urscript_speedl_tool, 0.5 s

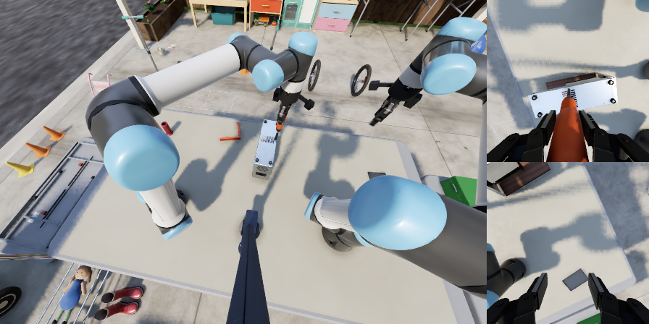R 522 466 461, 0 100 -1, 64 0 77, 60. L 167 512 502, 1 100 0, -42 0 -91, 42. Camera 846, 0 87 49, 100 0 0

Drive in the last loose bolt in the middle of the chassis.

speedl(in_tool([0.000, 0.000, 0.000, 0.00, 0.00, 0.00]), a=5) # right
rq_move(76) # right
speedl(in_tool([-0.001, -0.001, 0.006, 0.00, 0.00, 0.00]), a=5) # left
rq_move(158) # left
